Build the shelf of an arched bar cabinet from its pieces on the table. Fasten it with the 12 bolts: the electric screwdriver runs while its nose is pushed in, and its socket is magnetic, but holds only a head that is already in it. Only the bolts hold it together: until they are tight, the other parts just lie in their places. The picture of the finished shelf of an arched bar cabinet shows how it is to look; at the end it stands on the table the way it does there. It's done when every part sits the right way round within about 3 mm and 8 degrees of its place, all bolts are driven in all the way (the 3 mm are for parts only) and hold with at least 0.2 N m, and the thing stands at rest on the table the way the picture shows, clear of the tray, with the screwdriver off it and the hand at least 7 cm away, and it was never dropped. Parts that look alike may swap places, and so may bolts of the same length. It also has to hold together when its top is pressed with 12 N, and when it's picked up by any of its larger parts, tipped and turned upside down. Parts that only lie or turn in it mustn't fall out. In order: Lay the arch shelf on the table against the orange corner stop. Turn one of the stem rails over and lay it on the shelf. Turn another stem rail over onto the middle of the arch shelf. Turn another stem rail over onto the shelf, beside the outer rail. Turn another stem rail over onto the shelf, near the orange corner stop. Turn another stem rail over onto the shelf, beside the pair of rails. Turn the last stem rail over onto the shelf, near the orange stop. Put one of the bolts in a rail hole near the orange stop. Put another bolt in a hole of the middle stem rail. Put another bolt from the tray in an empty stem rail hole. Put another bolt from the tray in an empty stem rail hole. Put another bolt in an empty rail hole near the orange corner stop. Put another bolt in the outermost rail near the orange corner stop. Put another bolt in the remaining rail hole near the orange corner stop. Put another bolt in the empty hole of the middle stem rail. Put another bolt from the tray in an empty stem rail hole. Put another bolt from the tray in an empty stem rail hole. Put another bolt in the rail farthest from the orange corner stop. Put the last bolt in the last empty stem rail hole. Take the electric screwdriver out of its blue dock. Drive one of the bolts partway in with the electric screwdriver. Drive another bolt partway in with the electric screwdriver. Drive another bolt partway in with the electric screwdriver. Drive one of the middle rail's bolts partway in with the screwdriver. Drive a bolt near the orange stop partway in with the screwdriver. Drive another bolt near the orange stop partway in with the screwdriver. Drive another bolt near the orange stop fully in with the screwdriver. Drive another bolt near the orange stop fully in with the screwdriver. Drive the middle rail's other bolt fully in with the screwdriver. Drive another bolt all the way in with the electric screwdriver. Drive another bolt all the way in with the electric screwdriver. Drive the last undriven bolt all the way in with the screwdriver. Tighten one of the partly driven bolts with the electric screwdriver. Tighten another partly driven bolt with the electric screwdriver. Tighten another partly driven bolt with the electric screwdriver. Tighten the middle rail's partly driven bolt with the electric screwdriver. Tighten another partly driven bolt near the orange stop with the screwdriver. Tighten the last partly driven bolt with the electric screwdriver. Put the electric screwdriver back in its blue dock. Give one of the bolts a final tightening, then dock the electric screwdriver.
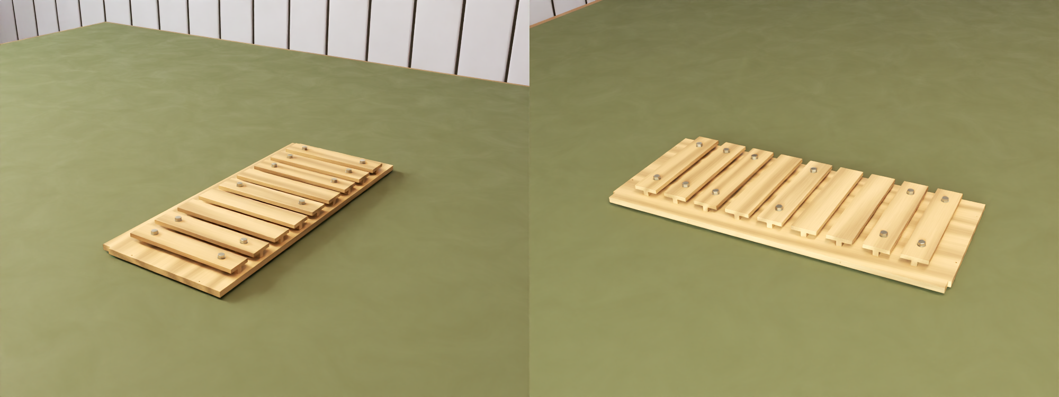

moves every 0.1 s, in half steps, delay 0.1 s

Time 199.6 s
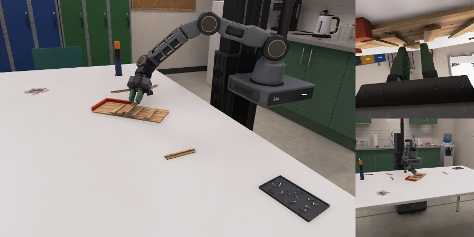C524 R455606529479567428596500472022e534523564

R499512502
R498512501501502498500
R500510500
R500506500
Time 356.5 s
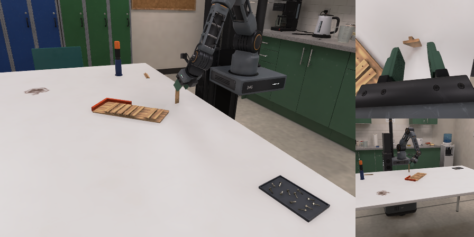C524 R506595554456575550576501565042e557486563

hold
hold
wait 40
R498500501500504500500
R496500501500506500500
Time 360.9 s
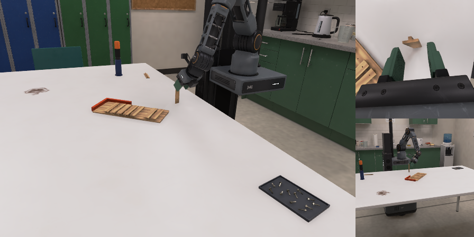C524 R506595554456574551576501564042e557486563

R494500502499506498500
R497500503501506498500
R499500502502504499500
hold
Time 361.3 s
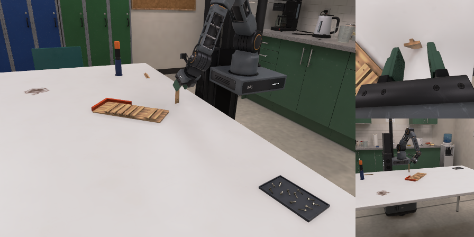C524 R505595555460575553579500561042e556487563

hold
R500500500500500500478
hold
hold
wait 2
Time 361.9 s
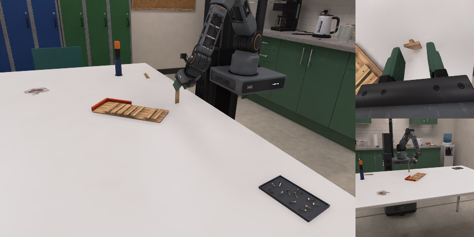C524 R505595555460574553580500561031e556487563

hold
hold
hold
R500500500500500500497
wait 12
R500496500
R500486500
